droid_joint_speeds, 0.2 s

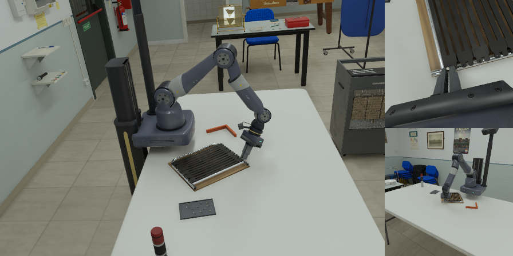R joints 10 63 83 -25 60 -27, 433 -150 34, -43 -30 -85, -57 82 0, 6. Torso joints 531. Base. Camera 399 -1564 986, -13 87 -48, 99 9 -10

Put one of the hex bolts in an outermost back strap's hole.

[0.00, 0.00, 0.00, -0.01, 0.01, 0.01, 0.81, 0.000, 0.000, 0.000, 0.00]
